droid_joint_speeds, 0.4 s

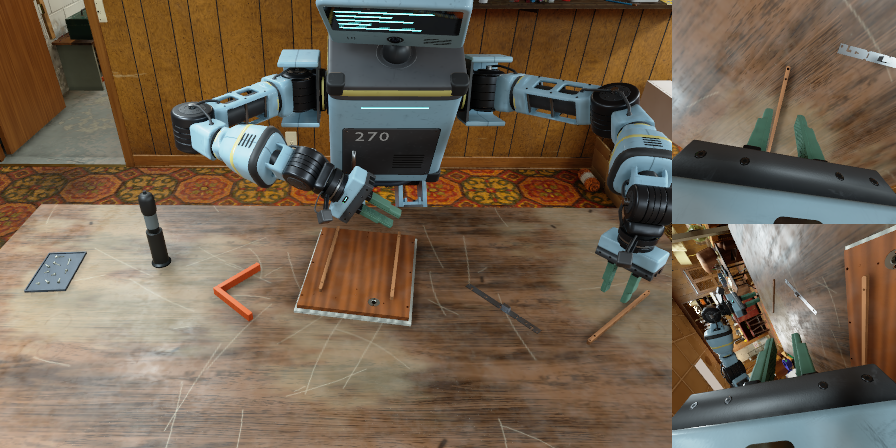R joints 121 46 -94 109 -56 33 56, 513 -28 983, 10 87 -49, -16 -47 -87, 23. L joints 133 46 -118 64 -74 78 -37, 617 429 874, -1 0 -100, -78 -62 0, 31. Torso joints 367. Base. Camera 1426 -128 1587, -83 -1 -56, -2 100 0

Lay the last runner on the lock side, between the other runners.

[0.00, 0.00, 0.00, 0.00, 0.00, 0.00, 0.00, 0.80, -0.07, -0.02, 0.00, -0.04, -0.01, -0.05, -0.02, 0.71, 0.000, 0.000, 0.000, 0.000]
